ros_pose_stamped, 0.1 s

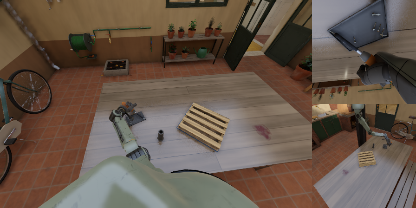R 366 682 94, 94 34 6, -11 45 -89, 0, tips 44 76 123, 27 49 78, 7 48 77, -13 45 71. Base. Head 50 50. Camera 79 60 845, 41 49 -77, 76 -64 0
pose: {position: {x: 0.3661, y: 0.6817, z: 0.0937}, orientation: {x: -0.453, y: 0.515, z: -0.267, w: 0.676}}
gripper: {position: 0.0000}
thumb: {thumb_x: 0.0438, thumb_y: 0.0757, thumb_z: 0.1229}
index: {index_x: 0.0270, index_y: 0.0489, index_z: 0.0777}
middle: {middle_x: 0.0069, middle_y: 0.0482, middle_z: 0.0774}
ring: {ring_x: -0.0134, ring_y: 0.0455, ring_z: 0.0709}
base: {forward: 0.0000, left: 0.0000, turn_left: 0.000}
head: {pan: 0.871, tilt: 0.872}

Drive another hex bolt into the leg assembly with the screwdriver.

pose: {position: {x: 0.3646, y: 0.6756, z: 0.1005}, orientation: {x: -0.409, y: 0.502, z: -0.298, w: 0.702}}
thumb: {thumb_x: 0.0428, thumb_y: 0.0777, thumb_z: 0.1215}
index: {index_x: 0.0279, index_y: 0.0558, index_z: 0.0701}
middle: {middle_x: 0.0065, middle_y: 0.0562, middle_z: 0.0717}
ring: {ring_x: -0.0136, ring_y: 0.0481, ring_z: 0.0685}
head: {pan: 0.868, tilt: 0.873}
